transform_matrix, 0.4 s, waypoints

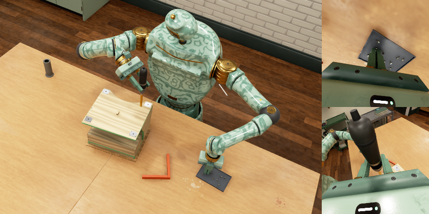R 522 -10 403, 23 85 -47, 96 -26 0, 31. L 518 357 16, 3 1 -100, -22 97 0, 2. Camera 1436 442 1442, -61 -24 -75, -45 89 8
right matrix: 0.122 0.965 0.233 0.522 0.451 -0.264 0.853 -0.010 0.884 0.001 -0.467 0.403; gripper: 0.031
left matrix: -0.974 -0.223 0.032 0.518 -0.223 0.975 0.009 0.357 -0.034 0.001 -0.999 0.016; gripper: 0.002

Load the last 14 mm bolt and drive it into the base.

right matrix: 0.125 0.964 0.236 0.522 0.452 -0.267 0.851 -0.010 0.884 0.001 -0.468 0.404; gripper: 0.022
left matrix: -0.974 -0.222 0.037 0.517 -0.222 0.975 0.009 0.356 -0.038 0.001 -0.999 0.020; gripper: 0.000
